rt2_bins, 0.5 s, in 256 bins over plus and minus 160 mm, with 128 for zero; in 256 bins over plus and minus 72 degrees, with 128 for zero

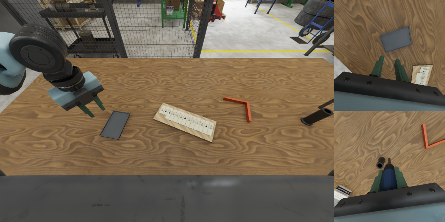R 482 -649 1009, 0 0 -100, 46 89 0, 28. L 427 249 942, -1 1 -100, 75 -66 -1, 30. Base. Head 0 55. Camera 200 1 1261, 57 0 -82, 0 -100 0

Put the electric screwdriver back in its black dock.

0 128 128 128 128 128 128 255 128 128 128 128 128 128 185 129 81 128 128 128
